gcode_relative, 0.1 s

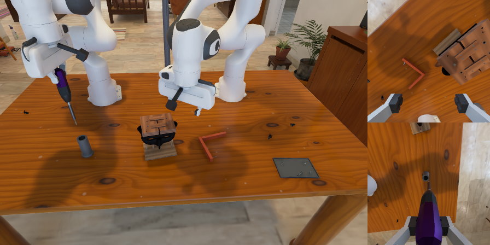R 480 -337 357, 5 1 -100, 99 -10 5, 32. L 494 59 228, 0 -1 -100, -55 -84 1, 80. Camera 1118 3 669, -78 6 -63, 7 100 1

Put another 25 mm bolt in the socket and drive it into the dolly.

T1 G91 G1 X0.0 Y0.0 Z0.0 A0.0 B0.0 C0.0 S23.4
T2 G91 G1 X2.0 Y14.8 Z1.9 A0.2 B0.2 C4.0 S80.0
